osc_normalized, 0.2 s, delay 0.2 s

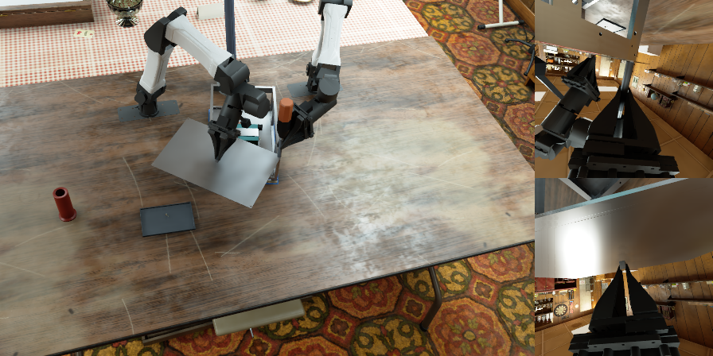R 422 -149 899, 54 -49 -69, 65 76 -3, 7. L 443 30 927, 40 -88 -26, 91 42 0, 10. Camera 1401 -410 2071, -58 25 -78, 29 95 9

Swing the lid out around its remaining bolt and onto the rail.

[-0.056, 0.012, 0.002, -0.003, -0.002, -0.082, 1.00, 0.000, 0.000, 0.000, 0.000, 0.000, 0.000, 0.99]
